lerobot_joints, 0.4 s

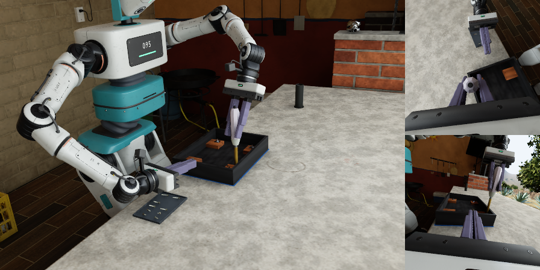R joints 47 66 -87 83 2 60 -133, 432 -199 81, 21 97 -10, 98 -20 3, 2. L joints 107 -2 -125 57 -31 59 116, 533 -97 163, -9 -43 -90, -98 21 0, 28. Torso joints 333. Base. Camera 1050 -1151 637, -48 80 -38, 87 49 -5
{"right_j1.pos": 46.8, "right_j2.pos": 66.0, "right_j3.pos": -87.2, "right_j4.pos": 82.5, "right_j5.pos": 2.3, "right_j6.pos": 60.5, "right_j7.pos": -132.9, "right_grip.pos": 1, "left_j1.pos": 106.9, "left_j2.pos": -1.7, "left_j3.pos": -124.7, "left_j4.pos": 57.0, "left_j5.pos": -30.8, "left_j6.pos": 58.7, "left_j7.pos": 115.5, "left_grip.pos": 22, "t1.pos": 332.7, "forward.pos": 0.0, "left.pos": 0.0, "turn_left.pos": 0.0}

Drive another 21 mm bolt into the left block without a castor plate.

{"right_j1.pos": 46.0, "right_j2.pos": 65.1, "right_j3.pos": -86.9, "right_j4.pos": 82.9, "right_j5.pos": 3.6, "right_j6.pos": 60.0, "right_j7.pos": -132.3, "right_grip.pos": 0, "left_j1.pos": 106.4, "left_j2.pos": -1.7, "left_j3.pos": -124.8, "left_j4.pos": 57.1, "left_j5.pos": -31.0, "left_j6.pos": 58.2, "left_j7.pos": 115.3, "left_grip.pos": 0, "t1.pos": 332.5, "forward.pos": 0.0, "left.pos": -0.1, "turn_left.pos": 0.0}
